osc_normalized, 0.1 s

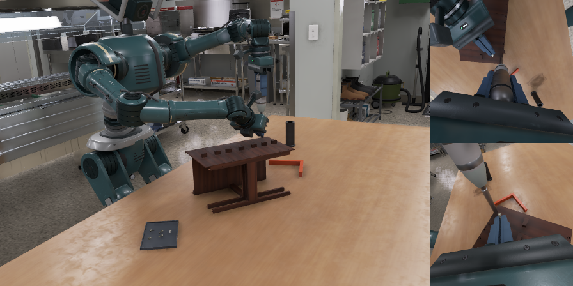R 542 23 189, 0 82 -58, 100 -1 -1, 2. L 527 72 319, 1 0 -100, -72 70 0, 34. Base. Camera 1140 -1267 595, -49 82 -29, 86 50 -5

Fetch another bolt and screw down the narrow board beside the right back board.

[0.002, 0.003, -0.019, 0.000, 0.000, 0.000, 1.00, 0.000, 0.000, 0.000, 0.000, 0.000, 0.000, 1.00, 0.000, 0.000, 0.000]
